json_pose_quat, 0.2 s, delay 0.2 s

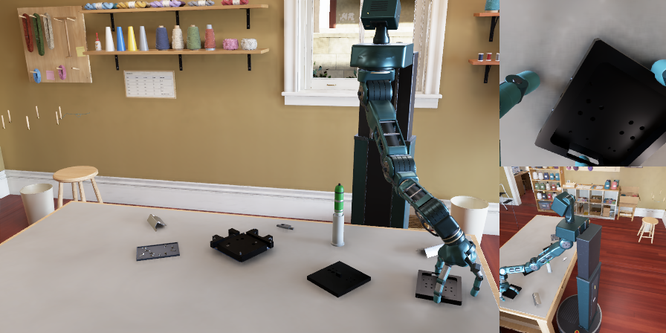R 500 367 778, -4 -1 -100, 13 -99 0, 128, tips 0 -56 156, 69 40 153, -70 41 152. Base. Camera 1828 454 1548, -83 -47 -30, -49 87 -3
{"arm": {"position": [0.500, 0.367, 0.778], "rotation": [0.001, 0.998, 0.065, -0.022], "gripper": 0.128, "thumb": [0.000, -0.056, 0.156], "index": [0.069, 0.040, 0.153], "middle": [-0.070, 0.041, 0.152]}, "base": [0.000, 0.000, 0.000]}

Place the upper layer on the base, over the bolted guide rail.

{"arm": {"position": [0.500, 0.367, 0.795], "rotation": [0.002, 0.998, 0.065, -0.023], "gripper": 0.113, "thumb": [0.000, -0.055, 0.156], "index": [0.038, 0.022, 0.157], "middle": [-0.039, 0.022, 0.157]}}
